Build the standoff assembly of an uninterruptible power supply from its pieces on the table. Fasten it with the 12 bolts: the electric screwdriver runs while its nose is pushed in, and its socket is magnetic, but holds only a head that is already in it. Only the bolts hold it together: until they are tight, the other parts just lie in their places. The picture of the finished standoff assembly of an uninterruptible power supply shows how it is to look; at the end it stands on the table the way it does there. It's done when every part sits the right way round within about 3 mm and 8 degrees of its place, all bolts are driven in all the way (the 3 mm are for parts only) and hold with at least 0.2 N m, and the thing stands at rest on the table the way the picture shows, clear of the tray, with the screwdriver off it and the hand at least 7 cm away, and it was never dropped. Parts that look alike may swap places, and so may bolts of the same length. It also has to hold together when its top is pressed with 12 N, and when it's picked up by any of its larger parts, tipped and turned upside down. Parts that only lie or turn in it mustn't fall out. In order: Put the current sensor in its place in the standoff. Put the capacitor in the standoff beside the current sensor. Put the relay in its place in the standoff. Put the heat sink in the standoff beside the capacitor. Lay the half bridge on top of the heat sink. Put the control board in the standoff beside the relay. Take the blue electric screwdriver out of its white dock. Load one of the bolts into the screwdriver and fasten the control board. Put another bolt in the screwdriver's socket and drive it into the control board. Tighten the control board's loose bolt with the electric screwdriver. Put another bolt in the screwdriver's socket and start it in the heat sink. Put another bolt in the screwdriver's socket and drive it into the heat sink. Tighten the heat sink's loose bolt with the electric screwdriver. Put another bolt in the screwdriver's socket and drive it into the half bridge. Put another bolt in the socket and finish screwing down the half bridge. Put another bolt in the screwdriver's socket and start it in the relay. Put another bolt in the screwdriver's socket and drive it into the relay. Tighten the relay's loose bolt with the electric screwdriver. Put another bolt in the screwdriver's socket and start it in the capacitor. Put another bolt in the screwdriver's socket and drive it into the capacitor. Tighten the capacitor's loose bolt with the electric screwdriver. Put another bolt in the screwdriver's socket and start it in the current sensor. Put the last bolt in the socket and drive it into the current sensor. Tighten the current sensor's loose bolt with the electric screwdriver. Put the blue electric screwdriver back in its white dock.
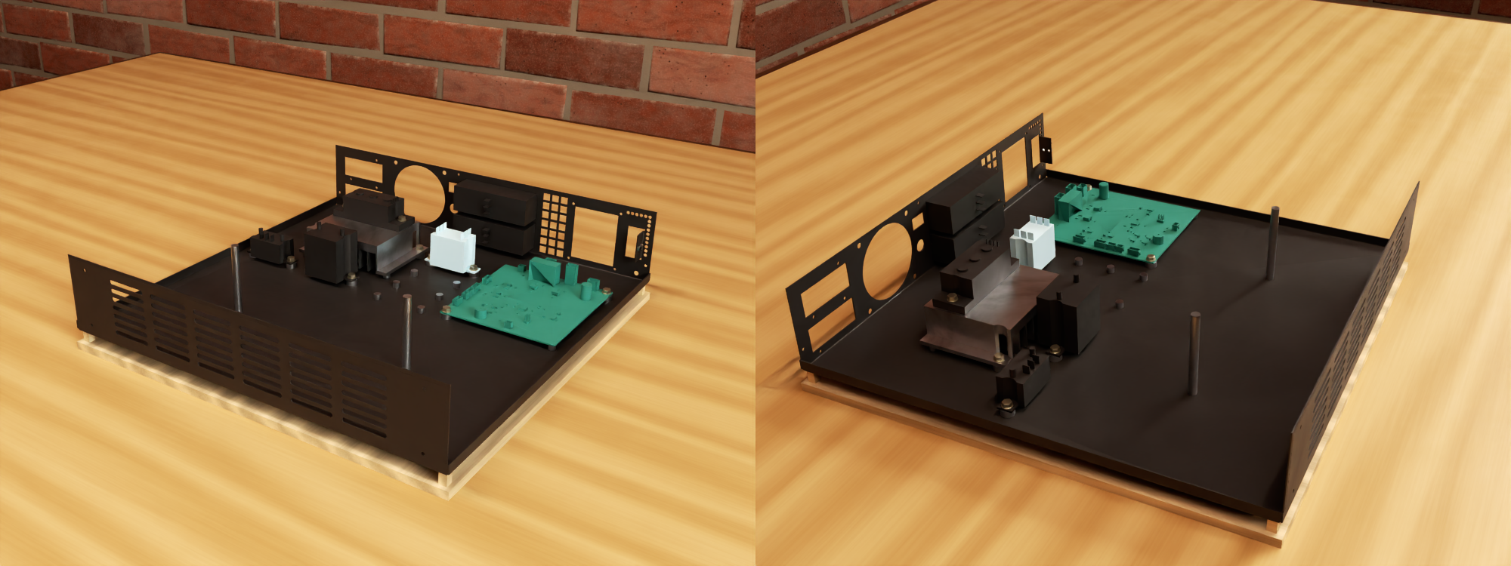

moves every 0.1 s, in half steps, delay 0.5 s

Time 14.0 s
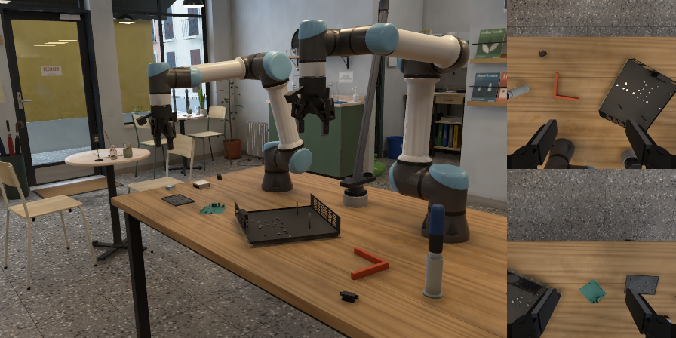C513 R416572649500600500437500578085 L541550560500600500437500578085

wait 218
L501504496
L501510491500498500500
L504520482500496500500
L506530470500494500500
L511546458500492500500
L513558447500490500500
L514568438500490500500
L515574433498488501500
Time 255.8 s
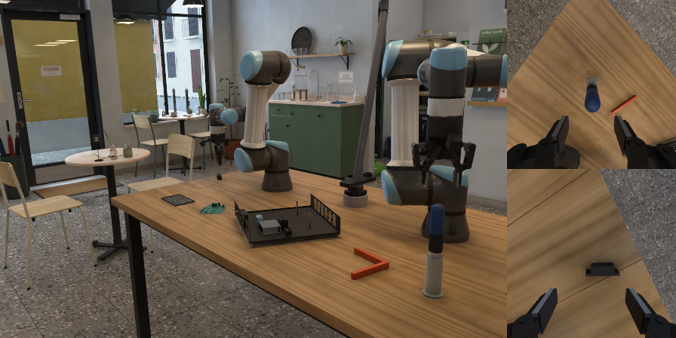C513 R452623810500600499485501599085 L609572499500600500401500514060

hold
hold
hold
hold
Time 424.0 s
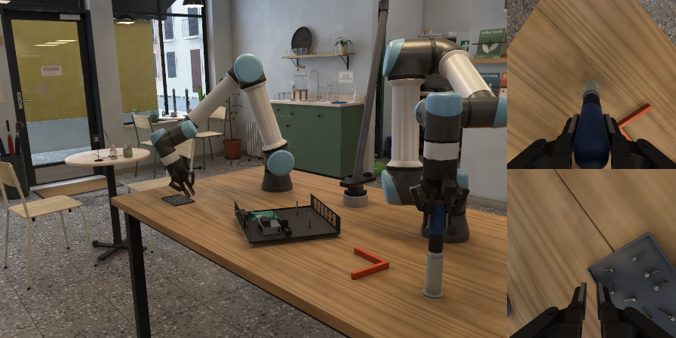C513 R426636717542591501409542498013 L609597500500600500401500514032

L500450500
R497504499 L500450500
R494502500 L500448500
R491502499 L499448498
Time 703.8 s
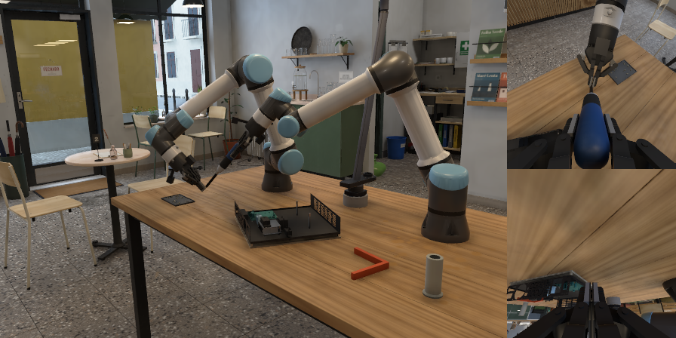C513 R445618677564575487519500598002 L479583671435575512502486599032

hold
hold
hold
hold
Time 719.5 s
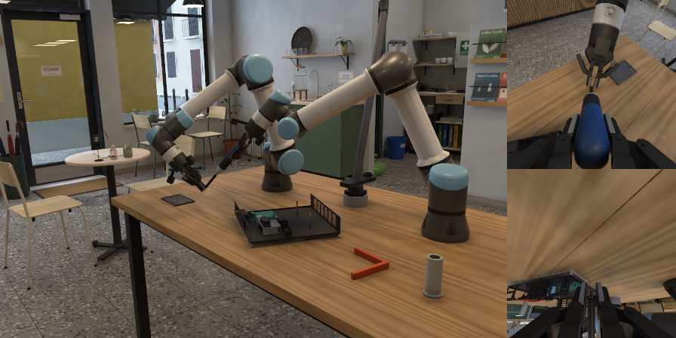C513 R445618677565575487519500598012 L478584671434575512502486599032

R472508535473458520500 L539468437497500484500
R472514540468450524500 L541474424497500480500
R472516542469446526500 L543484417496500478500
R473516543471444527500 L545492412496500476500
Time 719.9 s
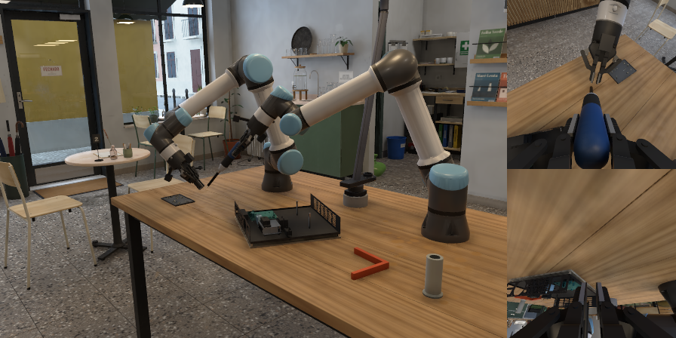C513 R442616679563577488514505599012 L481581669435576512502486599032

R470516542474442528500 L547498409494500477500
R472518542475442526500 L545502412494500477500
R472516542477440525500 L547502409493500475500
R472516542481440526500 L547500409493500475500
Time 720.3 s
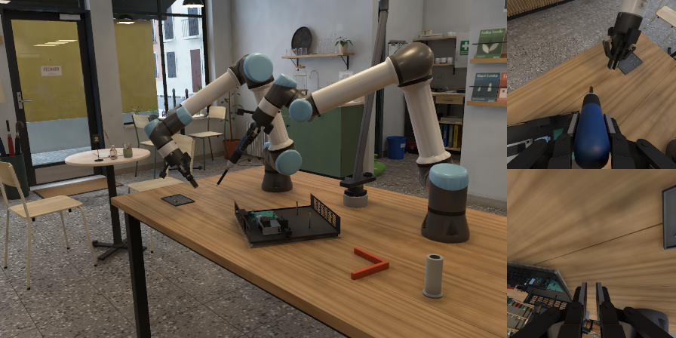C513 R436618686555583489481525595012 L489574656445583510500488599032

R474516541483438525500 L545500412495498474500
R473516539485438524500 L545502412496498476500
R472516540487436524500 L545508410494500477500
R472516540489436523500 L541514418494500477500
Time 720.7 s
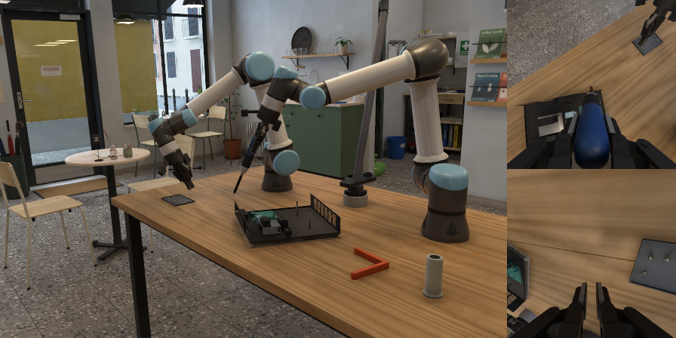C513 R429622696542590492438535570012 L499574637460591508499491600032

R473518543492434524500 L537524424495500479500
R472518542495438523500 L528532441497500484500
R472518542497436522500 L521542457496500489500
R475518536498442520500 L512540475497500492500
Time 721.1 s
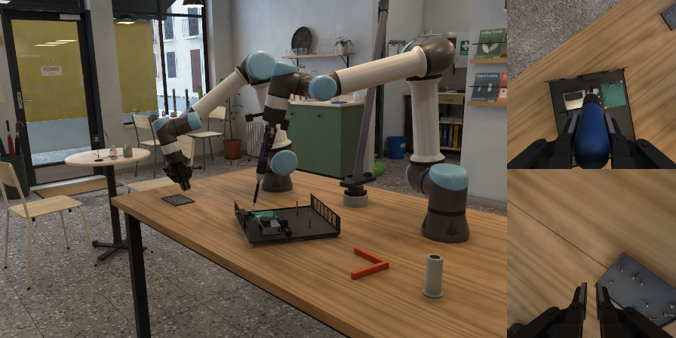C513 R423625705528596495408528527012 L510575617478597504497495600032

R479522531499452515500 L506534487
R485526524502464512500 L501522496499500498500
R491526516501476508500 L500516500
R494522508501488504500 L500508500
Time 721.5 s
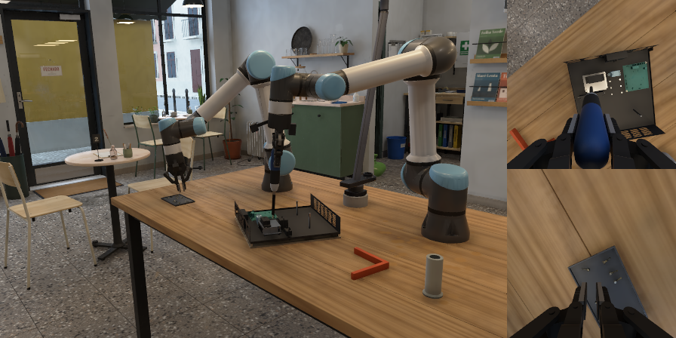C513 R417629714513599498403512478012 L518580601492600501497498600032

R497516503501494502500
R498508501501498502500 L500498500
R500504500
hold
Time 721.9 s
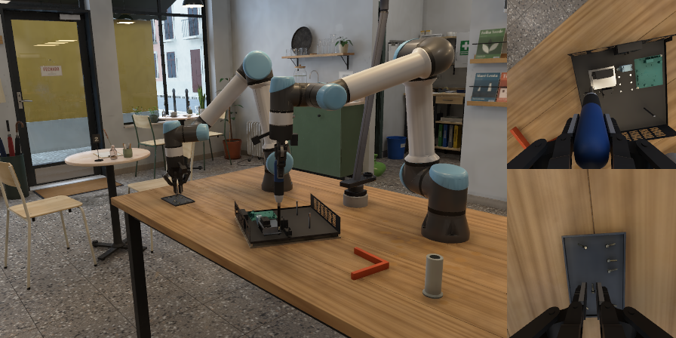C513 R412634721502600500417502444012 L520587597496600500497500600032

hold
R500500500
hold
hold
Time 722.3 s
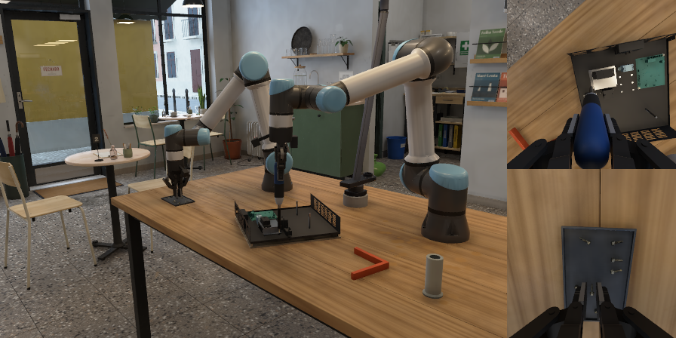C513 R411638723500600500421500438012 L520589597496600500497500600032

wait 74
L499500504
L501502508
L501502508
L501502504
L500502500
L499502498
L500502500
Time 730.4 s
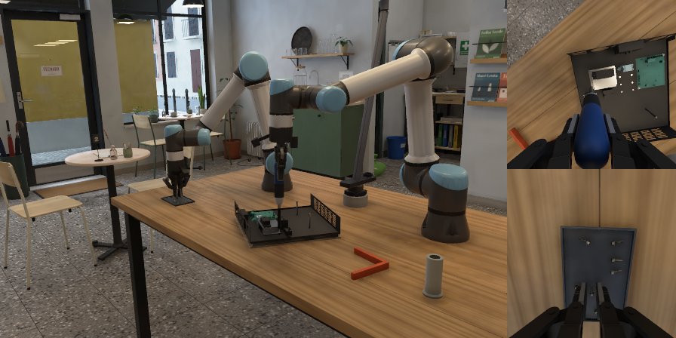C513 R411638723500600500421500439012 L520589597496600500497500600032

L500498500
hold
hold
hold
